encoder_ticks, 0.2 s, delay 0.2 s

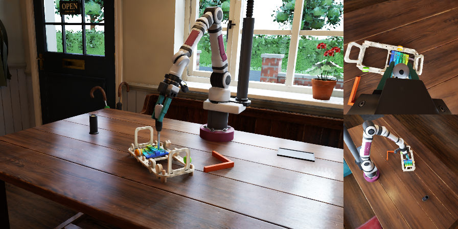R joints 11 14 123 -25 23 26, 399 -108 170, 38 -19 -91, -43 -90 0, 35. Camera 1375 488 471, -85 -46 -24, -49 87 3
2177,2205,3451,1760,2308,2339,35

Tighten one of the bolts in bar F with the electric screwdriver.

2177,2208,3451,1754,2308,2345,1
